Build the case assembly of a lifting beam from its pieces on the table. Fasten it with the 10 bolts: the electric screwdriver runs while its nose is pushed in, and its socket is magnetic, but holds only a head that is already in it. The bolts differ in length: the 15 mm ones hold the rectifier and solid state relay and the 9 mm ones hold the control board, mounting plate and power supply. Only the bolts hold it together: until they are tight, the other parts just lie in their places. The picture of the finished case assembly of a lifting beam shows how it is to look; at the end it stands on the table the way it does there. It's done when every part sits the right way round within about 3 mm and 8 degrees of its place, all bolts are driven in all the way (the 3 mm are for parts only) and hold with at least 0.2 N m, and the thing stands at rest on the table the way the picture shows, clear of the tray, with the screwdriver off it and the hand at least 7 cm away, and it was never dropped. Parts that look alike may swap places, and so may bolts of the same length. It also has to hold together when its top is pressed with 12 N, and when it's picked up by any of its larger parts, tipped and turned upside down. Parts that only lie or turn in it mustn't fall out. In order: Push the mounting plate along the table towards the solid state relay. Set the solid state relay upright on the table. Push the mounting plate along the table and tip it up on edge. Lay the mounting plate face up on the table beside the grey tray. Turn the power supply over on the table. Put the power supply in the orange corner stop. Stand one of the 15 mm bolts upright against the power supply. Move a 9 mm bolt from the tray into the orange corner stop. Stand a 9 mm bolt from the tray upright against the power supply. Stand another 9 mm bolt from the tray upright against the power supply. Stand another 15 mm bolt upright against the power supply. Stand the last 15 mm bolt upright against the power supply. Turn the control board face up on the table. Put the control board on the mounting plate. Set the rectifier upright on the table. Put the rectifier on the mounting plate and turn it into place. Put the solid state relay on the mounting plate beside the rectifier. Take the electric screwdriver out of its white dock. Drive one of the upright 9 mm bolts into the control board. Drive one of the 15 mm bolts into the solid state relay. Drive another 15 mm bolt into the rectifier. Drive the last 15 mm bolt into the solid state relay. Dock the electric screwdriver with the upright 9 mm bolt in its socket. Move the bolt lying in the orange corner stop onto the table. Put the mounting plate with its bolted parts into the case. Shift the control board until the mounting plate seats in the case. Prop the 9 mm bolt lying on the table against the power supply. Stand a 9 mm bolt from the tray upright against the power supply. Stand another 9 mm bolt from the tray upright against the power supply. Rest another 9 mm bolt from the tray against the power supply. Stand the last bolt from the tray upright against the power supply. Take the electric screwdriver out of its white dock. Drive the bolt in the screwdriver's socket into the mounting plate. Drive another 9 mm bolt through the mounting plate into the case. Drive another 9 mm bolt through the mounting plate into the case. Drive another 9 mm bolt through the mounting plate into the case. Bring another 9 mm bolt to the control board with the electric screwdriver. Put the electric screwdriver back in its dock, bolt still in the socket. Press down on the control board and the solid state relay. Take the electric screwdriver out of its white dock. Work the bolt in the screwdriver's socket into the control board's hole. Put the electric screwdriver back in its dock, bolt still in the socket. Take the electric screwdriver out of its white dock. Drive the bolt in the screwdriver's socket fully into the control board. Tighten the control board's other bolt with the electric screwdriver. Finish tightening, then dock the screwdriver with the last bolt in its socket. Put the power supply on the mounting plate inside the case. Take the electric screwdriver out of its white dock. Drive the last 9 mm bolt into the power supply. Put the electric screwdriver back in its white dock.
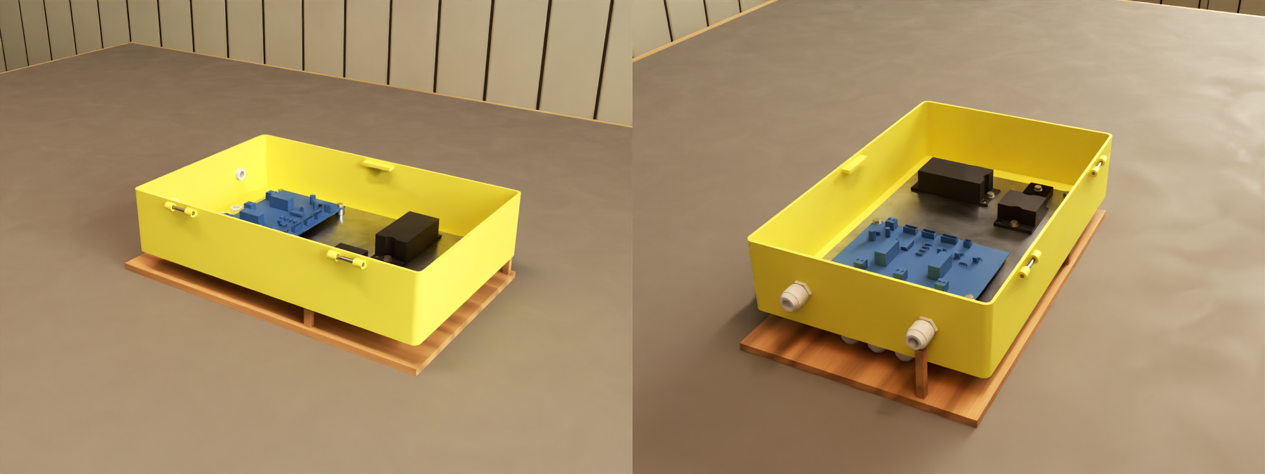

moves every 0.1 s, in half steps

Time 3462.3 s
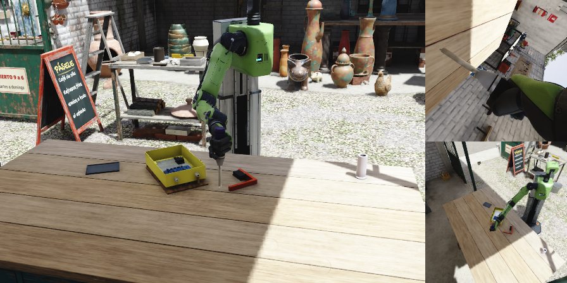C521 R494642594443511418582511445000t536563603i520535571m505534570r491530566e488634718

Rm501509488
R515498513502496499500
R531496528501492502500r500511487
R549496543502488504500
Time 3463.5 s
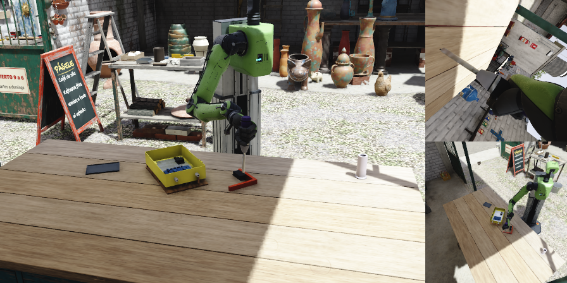C521 R523643625466508406593514467000t536563603i520535571m506534570r491530566e479646738

R551522593505480496500
R544526588503482496500
R538532580503482496500
R528536564503484496500
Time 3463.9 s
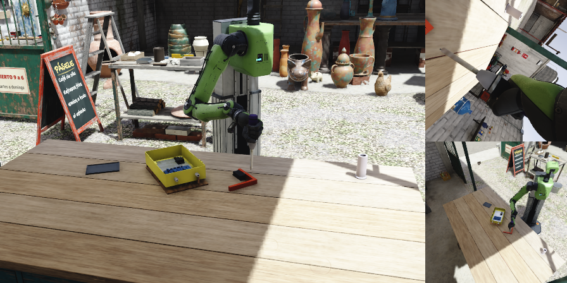C521 R533648641478510403597512480000t536563603i520535571m506534570r491530566e475649748

R521538550503488496500
R511534532504492498500
R505532520
R501526511502496499500
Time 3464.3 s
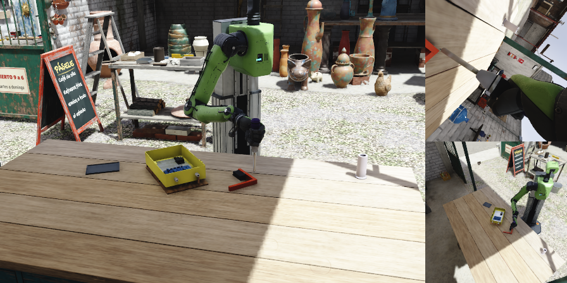C521 R536655648484511402598511485000t536563603i520535571m506534570r491530566e475652755

R499522507
R498514505
Rr498511487
R499498503503500501500
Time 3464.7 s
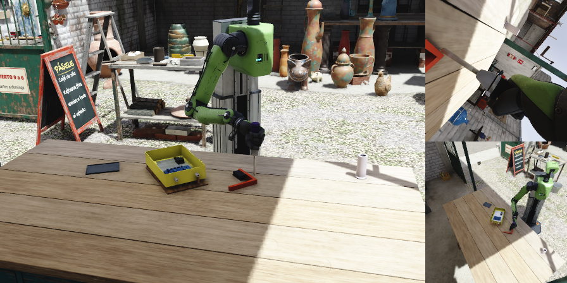C521 R536658648485511402598511486000t536563603i520535571m506534570r491530566e476653757

R497498504m499509488
hold
hold
R500498504m500509488
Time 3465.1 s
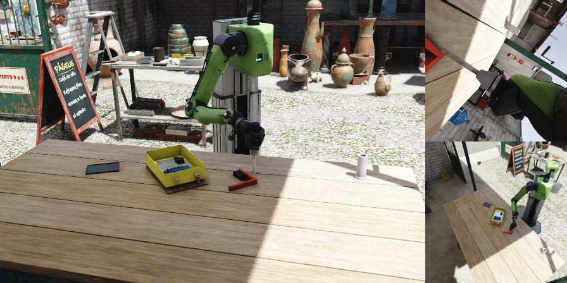C521 R536658648485511402598511486000t536563603i520535571m505534570r491530566e476653756

Rr499511487
hold
hold
hold
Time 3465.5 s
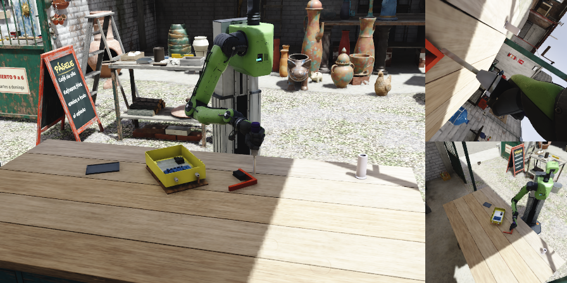C521 R536658648485511402598511486000t536563603i520535571m505534570r491530566e476653756

Rr500511487
hold
Rm501509488
hold
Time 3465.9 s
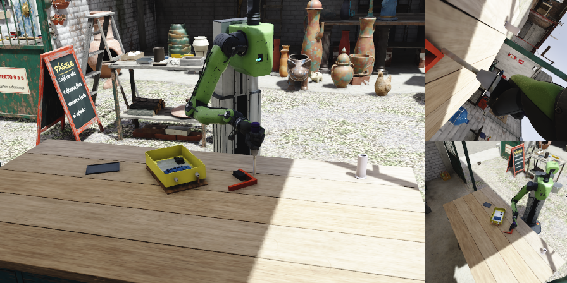C521 R536658648485511402598511486000t536563603i520535571m505534570r491530566e476653756

hold
hold
hold
Rm500509488
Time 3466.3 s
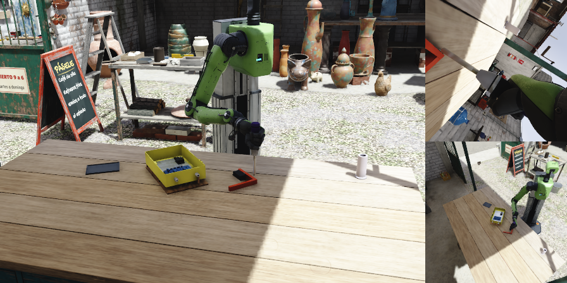C521 R536658648485511402598511486000t536563603i520535571m506534570r491530566e476653756

hold
hold
Rr499510486
hold
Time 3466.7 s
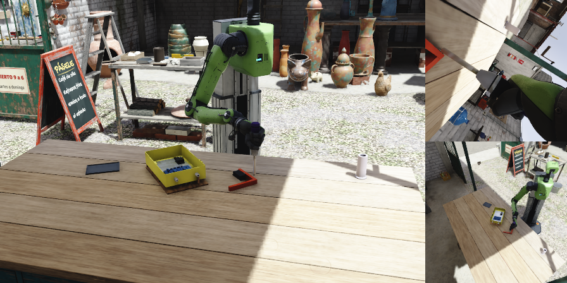C521 R536658648485511402598511486000t536563603i520535571m506534570r491530566e476653756

hold
hold
hold
hold
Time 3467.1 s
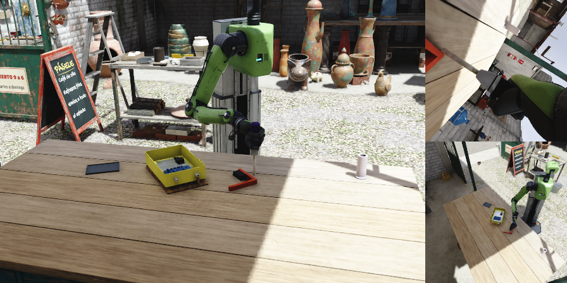C521 R536658648485511402598511486000t536563603i520535571m506534570r491530566e476653756

hold
hold
Rr499511487
hold
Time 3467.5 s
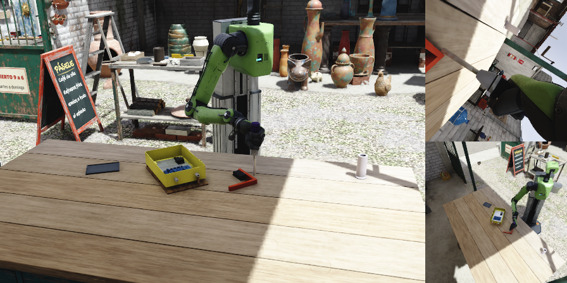C521 R536658648485511402598511486000t536563603i520535571m506534570r491530566e476653756

Rm499509488
hold
hold
hold
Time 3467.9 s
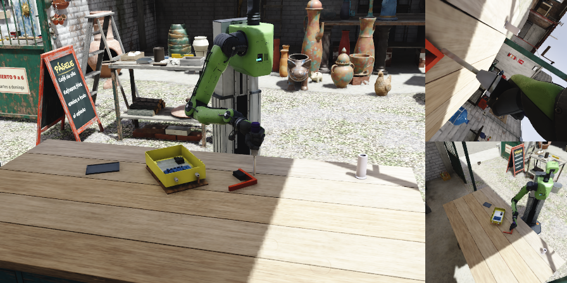C521 R536658648485511402598511486000t536563603i520535571m505534570r491530566e476653756

hold
hold
Ri503511485
Rm500510489
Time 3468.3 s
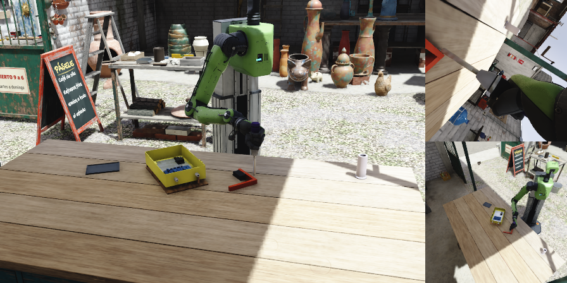C521 R536658648485511402598511486000t536563603i520535571m505534570r491530566e476653756

hold
hold
Rr498511488
Ri502511485m501509488
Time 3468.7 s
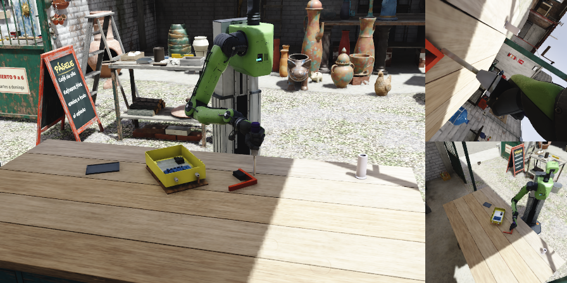C521 R536658648485511402598511486000t536563603i520535571m505534570r491530566e476653756

hold
Rr499511487
hold
hold
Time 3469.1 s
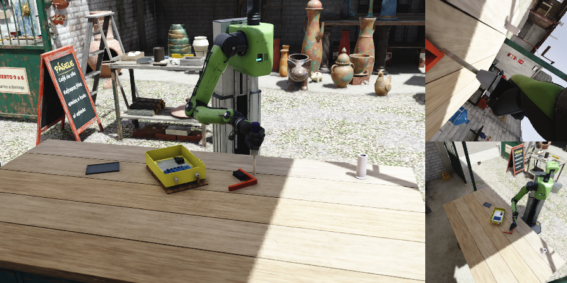C521 R536658648485511402598511486000t536563603i520535571m506534570r491530566e476653756

hold
Rm500509488
hold
Rr499511487
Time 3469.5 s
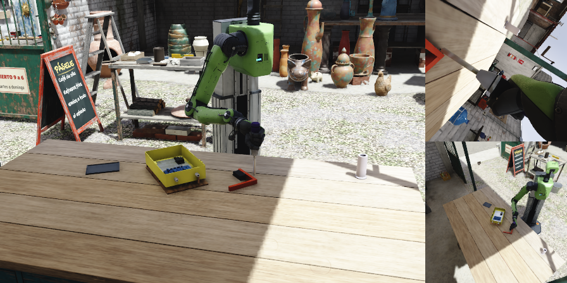C521 R536658648485511402598511486000t536563603i520535571m506534570r491530566e476653756

Ri501511485
hold
hold
hold
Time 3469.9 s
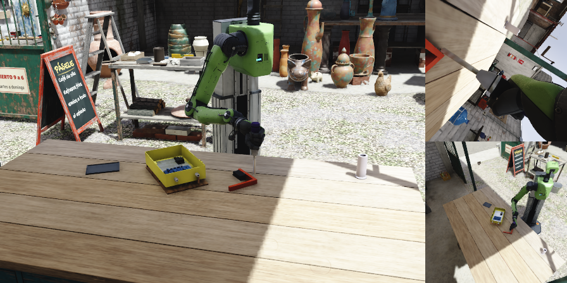C521 R536658648485511402598511486000t536563603i519535571m506534570r491530566e476653756

hold
hold
hold
hold
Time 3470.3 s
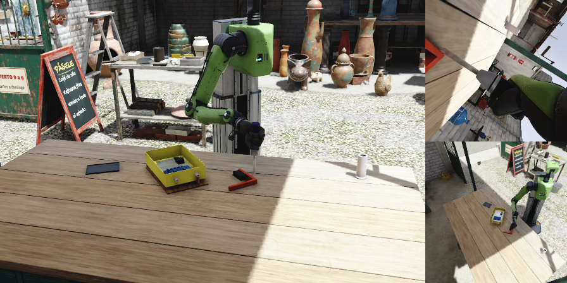C521 R536658648485511402598511486000t536563603i519535571m506534570r491530566e476653756

hold
hold
Rm499509488
hold
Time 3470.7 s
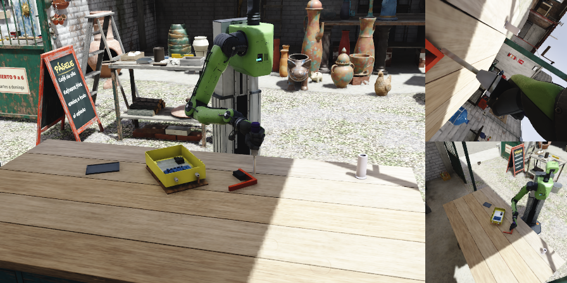C521 R536658648485511402598511486000t536563603i519535571m505534570r491530566e476653756

Ri502511486r500511487
Rm500509488
hold
hold
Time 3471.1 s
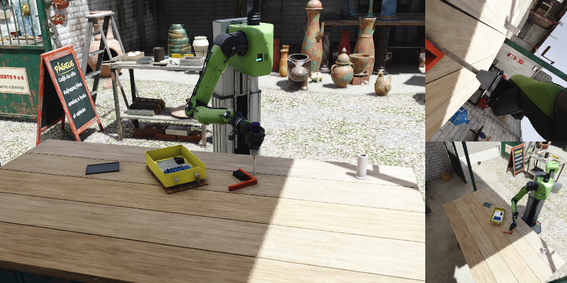C521 R536658648485511402598511486000t536563603i520535571m505534570r491530566e476653756

hold
Ri502511485
hold
Rr499511487
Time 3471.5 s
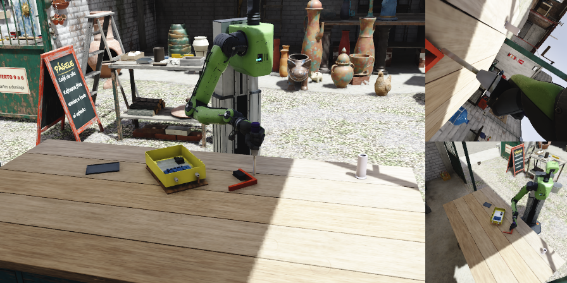C521 R536658648485511402598511486000t536563603i520535571m505534570r491530566e476653756

hold
hold
Rm501509488
hold
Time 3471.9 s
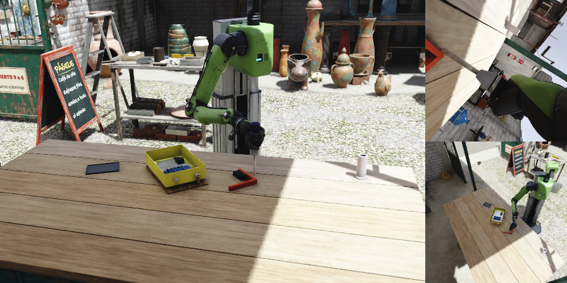C521 R536658648485511402598511486000t536563603i520535571m505534570r491530566e476653756

hold
hold
Rm500509488
hold
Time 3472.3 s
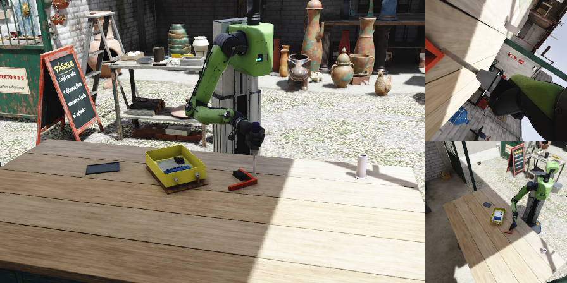C521 R536658648485511402598511486000t536563603i520535571m506534570r491530566e476653756

hold
hold
Rr498510486
hold
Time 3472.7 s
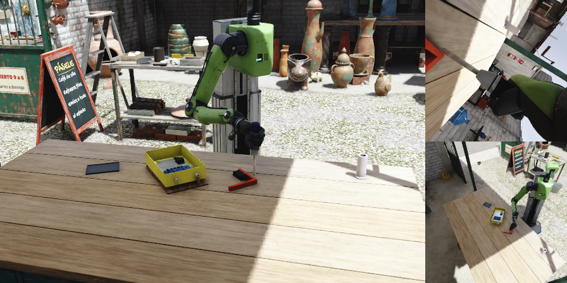C521 R536658648485511402598511486000t536563603i520535571m506534570r491530566e476653756

hold
hold
Rr499511487
hold
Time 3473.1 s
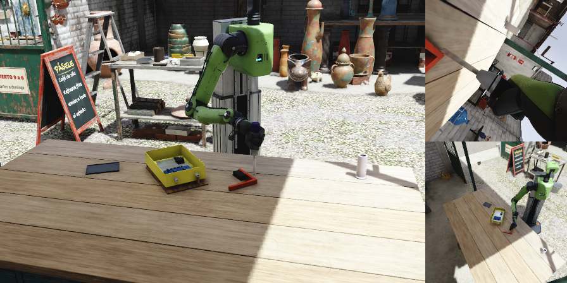C521 R536658648485511402598511486000t536563603i520535571m506534570r491530566e476653756

hold
hold
hold
hold
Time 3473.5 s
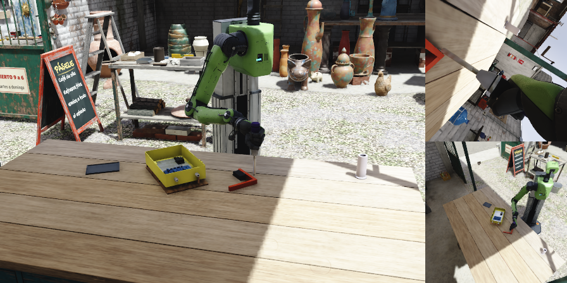C521 R536658648485511402598511486000t536563603i520535571m506534570r491530566e476653756

hold
hold
hold
Rm499509488r500511487
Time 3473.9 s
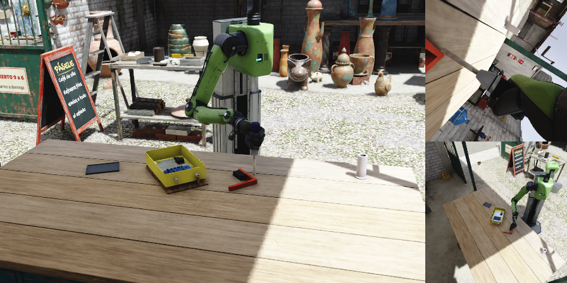C521 R536658648485511402598511486000t536563603i520535571m506534570r491530566e476653756

hold
hold
Rm500509488
Rr499511487
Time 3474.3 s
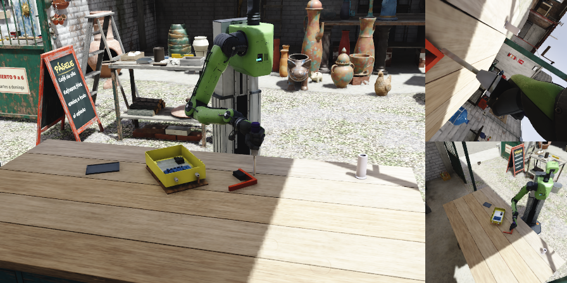C521 R536658648485511402598511486000t536563603i520535571m505534570r491530566e476653756

hold
hold
hold
hold
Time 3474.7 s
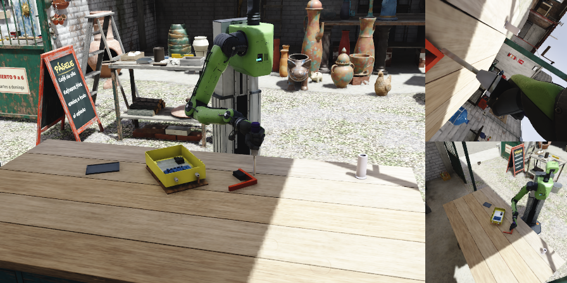C521 R536658648485511402598511486000t536563603i520535571m505534570r491530566e476653756

hold
hold
hold
R500502504
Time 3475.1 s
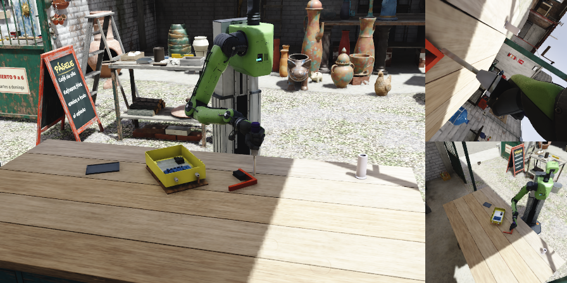C521 R536658648485511402598511486000t536563603i520535571m505534570r491530566e476653756

R501504506
R501508506m501509488
R498510505502498499500
R497510504i502510485
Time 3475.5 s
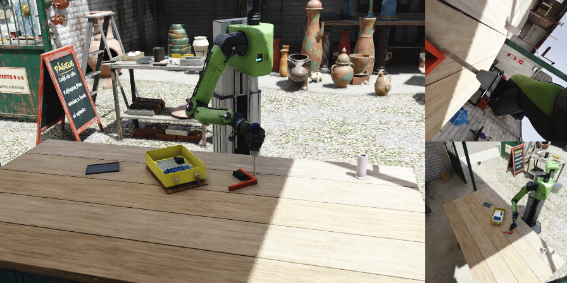C521 R537660649485511402598511486000t536563603i520535571m506534570r491530566e477653757

R499506503
R500502504
hold
Rm500509488
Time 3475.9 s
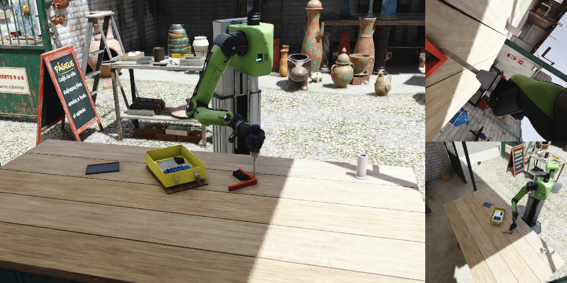C521 R537661649485511402598511487000t536563603i520535571m506534570r491530566e477654758

hold
hold
hold
Rr498511488
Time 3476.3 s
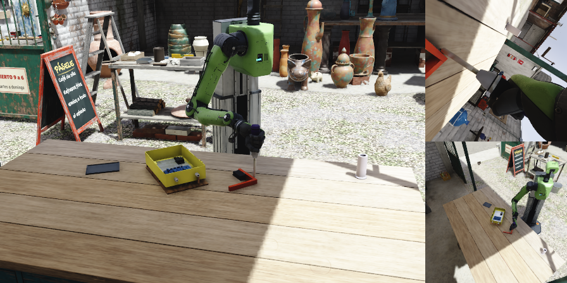C521 R536661649485511402598511487000t536563603i520535571m506534570r491530566e477654758

hold
hold
hold
hold
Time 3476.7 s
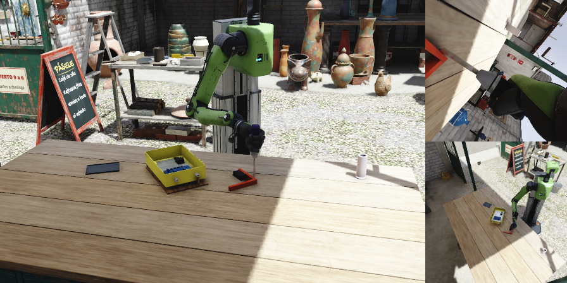C521 R536661649485511402598511487000t536563603i520535571m506534570r491530566e477654758

Rr499511487
hold
Rm499509488
hold
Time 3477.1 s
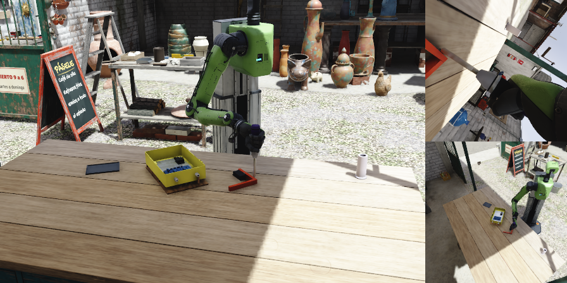C521 R536661649485511402598511487000t536563603i520535571m506534570r491530566e477654758

hold
hold
Rm500509488
Rr500511487
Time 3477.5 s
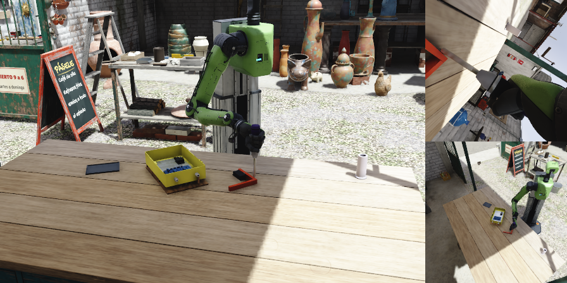C521 R536661649485511402598511487000t536563603i520535571m505534570r491530566e477654758

hold
hold
hold
hold
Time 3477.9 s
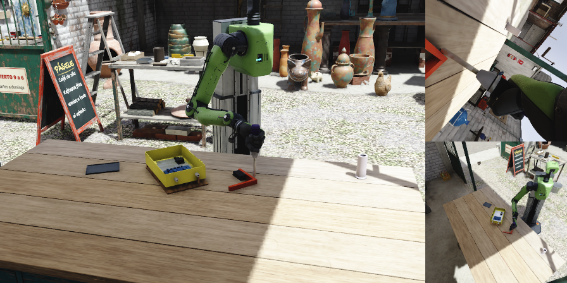C521 R536661649485511402598511487000t536563603i520535571m505534570r491530566e477654758

hold
Rm501509488
Rr499511487
hold
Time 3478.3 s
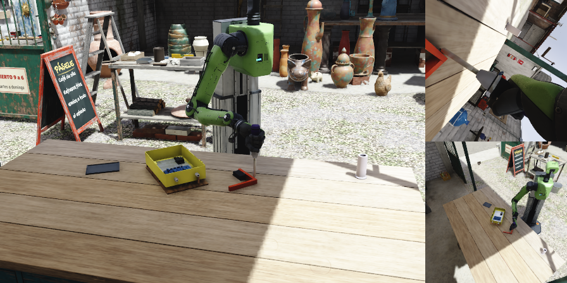C521 R536661649485511402598511487000t536563603i520535571m506534570r491530566e477654758

hold
hold
hold
hold
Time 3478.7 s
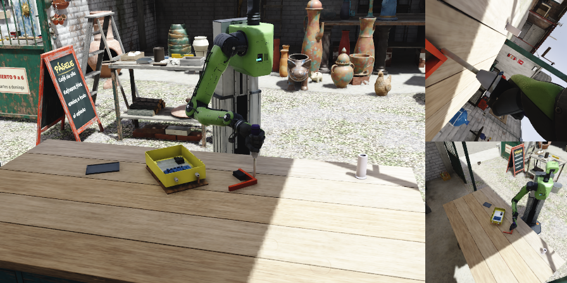C521 R536661649485511402598511487000t536563603i520535571m506534570r491530566e477654758

hold
Rm500509488
hold
hold
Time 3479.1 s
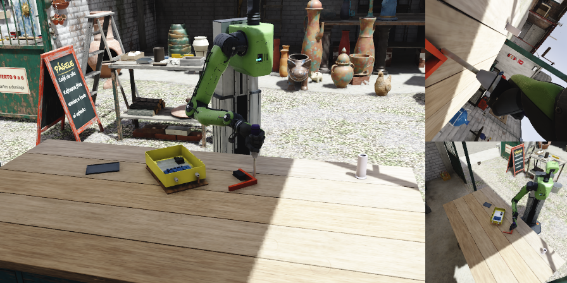C521 R536661649485511402598511487000t536563603i520535571m506534570r491530566e477654758

hold
hold
R496498502r498510487
R495498503
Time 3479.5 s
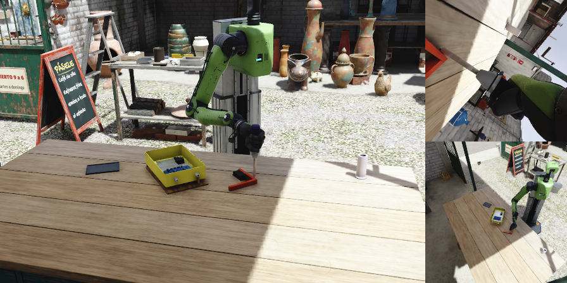C521 R536661649485511402598511487000t536563603i520535571m506534570r491530566e477654757

R495498503m499509489
hold
Ri501511484
hold
